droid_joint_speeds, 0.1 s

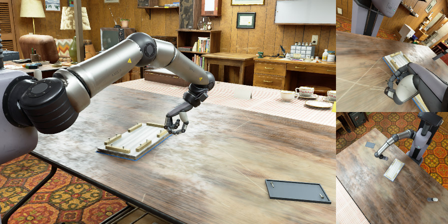R joints 120 16 -13 58 21 -93 -130, 488 -279 70, -21 -14 -97, -33 94 -6, 0, tips 15 34 90, 16 45 91, 6 36 59, -8 34 53. Torso joints 641. Base. Camera -434 -689 438, 87 42 -27, 43 -90 1

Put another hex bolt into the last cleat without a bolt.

[-0.02, 0.01, 0.00, -0.04, 0.00, -0.02, 0.00, 1.00, 0.000, 0.000, 0.000, 0.000, 0.000, 0.000, 0.000, 0.000, 0.000, 0.000, 0.000, 0.000, 0.000, 0.067, 0.301, 0.00]
